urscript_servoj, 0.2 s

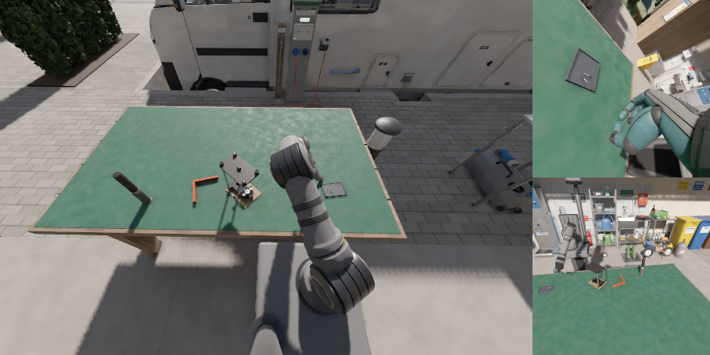R joints -32 56 -37 88 5 69 110, 449 -37 111, -16 14 -98, -44 -90 -5, 1, tips 15 30 90, 15 49 92, 5 37 62. Torso joints 597. Base. Head 1 55. Camera 12 161 799, 57 1 -82, 2 -100 0
servoj([-0.5566, 0.9796, -0.6500, 1.5373, 0.0946, 1.2101, 1.9209])
rq_move(253)
set_thumb([0.015, 0.030, 0.090])
set_index([0.015, 0.049, 0.092])
set_middle([0.005, 0.037, 0.062])
set_torso([0.597])
set_base([0.000, 0.000, 0.0000])
set_head([0.0191, 0.9582])

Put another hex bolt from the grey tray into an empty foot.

servoj([-0.5232, 0.9945, -0.6632, 1.6567, 0.0252, 0.9052, 1.7969])
set_middle([0.005, 0.037, 0.063])
set_base([0.000, 0.000, 0.0001])
